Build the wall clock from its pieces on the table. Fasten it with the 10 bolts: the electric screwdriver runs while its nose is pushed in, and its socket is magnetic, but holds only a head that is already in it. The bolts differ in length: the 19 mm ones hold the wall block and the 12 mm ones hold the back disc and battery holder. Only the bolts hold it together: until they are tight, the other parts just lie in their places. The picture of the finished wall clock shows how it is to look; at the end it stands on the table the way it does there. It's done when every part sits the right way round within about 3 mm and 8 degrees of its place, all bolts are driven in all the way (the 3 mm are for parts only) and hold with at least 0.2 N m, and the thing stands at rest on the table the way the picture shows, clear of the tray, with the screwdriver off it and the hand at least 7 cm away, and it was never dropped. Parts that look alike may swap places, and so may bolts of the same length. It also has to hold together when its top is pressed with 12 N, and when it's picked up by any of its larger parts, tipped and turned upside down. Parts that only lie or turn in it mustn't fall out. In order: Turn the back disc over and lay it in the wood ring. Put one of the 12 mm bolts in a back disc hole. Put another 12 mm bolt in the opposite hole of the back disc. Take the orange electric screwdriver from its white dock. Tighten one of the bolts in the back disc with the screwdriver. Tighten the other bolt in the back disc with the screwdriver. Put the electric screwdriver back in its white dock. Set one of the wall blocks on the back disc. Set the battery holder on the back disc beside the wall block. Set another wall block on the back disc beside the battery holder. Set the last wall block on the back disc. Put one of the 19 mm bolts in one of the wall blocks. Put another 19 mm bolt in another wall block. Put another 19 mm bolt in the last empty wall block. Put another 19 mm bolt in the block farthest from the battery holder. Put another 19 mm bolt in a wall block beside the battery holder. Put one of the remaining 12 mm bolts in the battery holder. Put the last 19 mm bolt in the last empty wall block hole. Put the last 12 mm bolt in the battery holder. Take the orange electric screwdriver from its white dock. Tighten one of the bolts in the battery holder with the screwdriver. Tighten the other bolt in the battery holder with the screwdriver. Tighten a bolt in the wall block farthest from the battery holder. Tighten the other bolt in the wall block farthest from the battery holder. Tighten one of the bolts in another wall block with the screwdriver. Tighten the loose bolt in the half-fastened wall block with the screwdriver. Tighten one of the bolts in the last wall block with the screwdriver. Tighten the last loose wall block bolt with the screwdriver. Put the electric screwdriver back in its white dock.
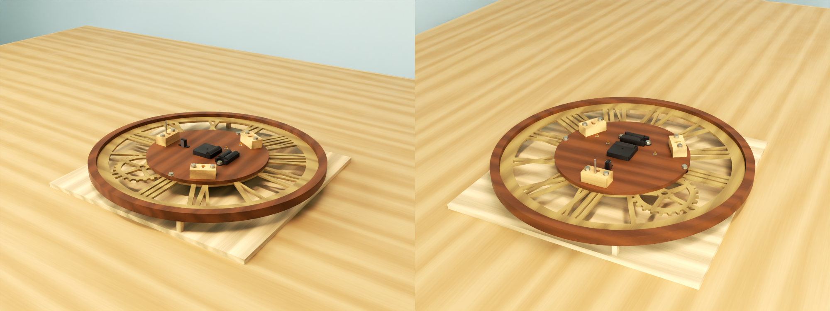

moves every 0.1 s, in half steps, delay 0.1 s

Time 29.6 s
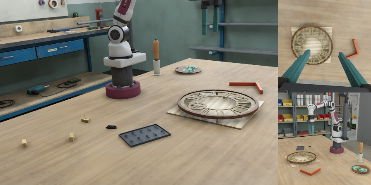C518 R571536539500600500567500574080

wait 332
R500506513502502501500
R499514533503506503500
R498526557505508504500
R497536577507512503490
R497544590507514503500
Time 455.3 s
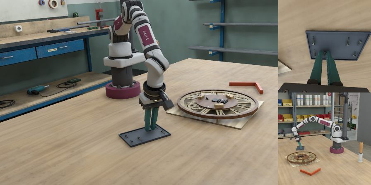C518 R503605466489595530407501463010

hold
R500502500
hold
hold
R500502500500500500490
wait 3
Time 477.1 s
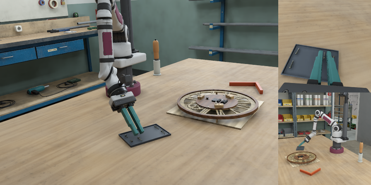C518 R494601451541565436415501447010

R497506500500502500500
R496508502
R499508502
R499508502
R500508500
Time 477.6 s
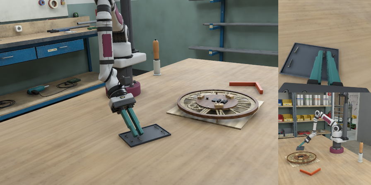C518 R494603451540565435415501448010

R500508500
R500508500
R500508500
R500506500
hold
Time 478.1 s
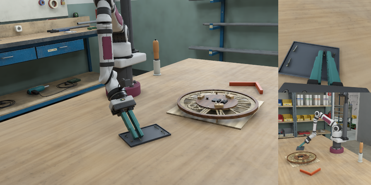C518 R494605451540564435415501448010

hold
hold
hold
R500504503500500500490
hold
hold
R500504500
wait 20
R503494503503500500500
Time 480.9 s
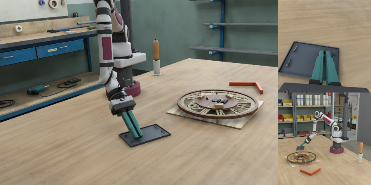C518 R493605451541564435415501448006

R507478503503500497500
R522464508503496490500
R545458518505490478500
R562460525507484472500
R569464530511480468500
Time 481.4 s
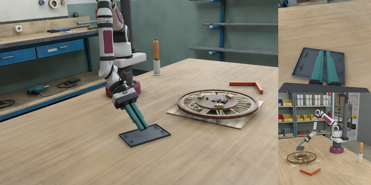C518 R500597454549562439417511445006

R570466531514478467500
R568470534517478470500
R565472537517476473500
R562474537520476475500
R560476541520474478500
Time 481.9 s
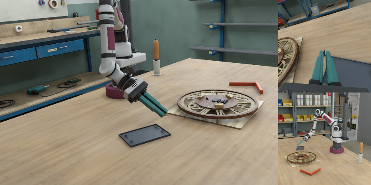C518 R517589463574553458435538434006

R560478541522472482500
R556480542521470486500
R552482544522468489500
R549484545521468494500
R546486542522466498500
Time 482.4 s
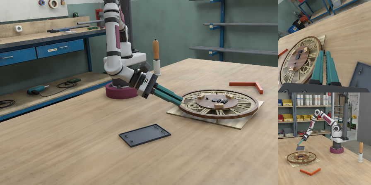C518 R532584473587548489458559430006

R541488541522466502500
R537490540518466507500
R534492540515468510500
R531494541516468513500
R530496539513468516500
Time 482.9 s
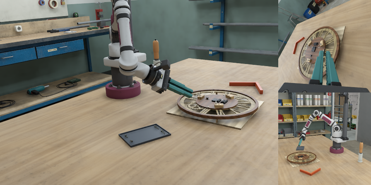C518 R542581484582552523475569432006

R528498538511470519500
R525500539508472522500
R522500536507472523500
R521502535506472525500
R519504533503474525500
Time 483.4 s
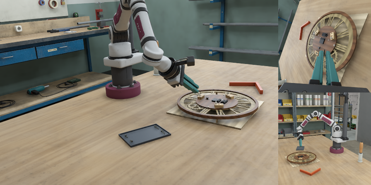C518 R549581494561563548480570432006

R519504533501474527500
R516502534500476528500
R516502534496478530500
R515502530493478531500
R513504528493478531500
